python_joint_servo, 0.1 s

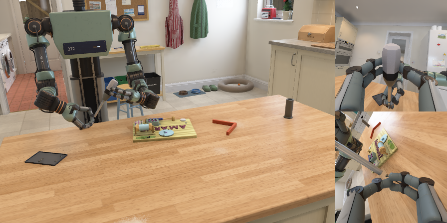R joints 16 -3 84 53 -96 58, 501 -27 110, -1 82 -57, 65 -43 -63, 0, tips 0 -5 129, 12 4 130, -12 3 130. L joints 4 5 83 121 -78 -3, 499 70 255, 25 -87 42, -97 -22 11, 27, tips 0 22 144, 12 -22 146, -12 -22 146. Torso joints 731. Base. Camera 1845 -94 617, -89 29 -34, 32 95 -4
right.servo_j([0.275, -0.049, 1.471, 0.921, -1.681, 1.010])
right.gripper.move(0.000)
right.move_thumb(0.000, -0.005, 0.129)
right.move_index(0.012, 0.004, 0.130)
right.move_middle(-0.012, 0.003, 0.130)
left.servo_j([0.077, 0.093, 1.441, 2.120, -1.354, -0.045])
left.gripper.move(0.027)
left.move_thumb(0.000, 0.022, 0.144)
left.move_index(0.012, -0.022, 0.146)
left.move_middle(-0.012, -0.022, 0.146)
torso.move(0.731)
base.move(0.000, 0.000, 0.000)

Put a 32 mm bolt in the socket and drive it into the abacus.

right.servo_j([0.275, -0.049, 1.472, 0.921, -1.681, 1.010])
right.move_thumb(0.000, -0.002, 0.127)
right.move_index(0.012, 0.001, 0.129)
right.move_middle(-0.012, 0.001, 0.129)
left.servo_j([0.075, 0.094, 1.439, 2.122, -1.356, -0.049])
left.gripper.move(0.013)
left.move_thumb(0.000, -0.009, 0.129)
left.move_index(0.012, 0.002, 0.137)
left.move_middle(-0.012, 0.003, 0.136)
